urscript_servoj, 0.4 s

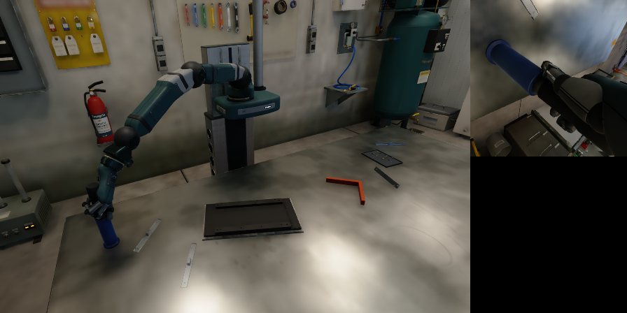R joints 57 72 46 10 -95, 486 -726 150, -15 -88 -46, 90 7 -43, 0, tips 68 96 77, 23 61 94, 5 47 81. Torso joints 645. Base. Camera 1211 -544 600, -81 35 -47, 42 91 -5
servoj([0.9986, 1.2576, 0.8013, 0.1808, -1.6545])
rq_move(255)
set_thumb([0.068, 0.096, 0.077])
set_index([0.023, 0.061, 0.094])
set_middle([0.005, 0.047, 0.081])
set_torso([0.645])
set_base([0.000, 0.000, 0.0000])

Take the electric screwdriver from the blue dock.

servoj([1.0005, 1.2036, 0.8047, 0.2254, -1.6560])
set_thumb([0.064, 0.096, 0.079])
set_index([0.022, 0.054, 0.088])
set_middle([0.005, 0.045, 0.073])
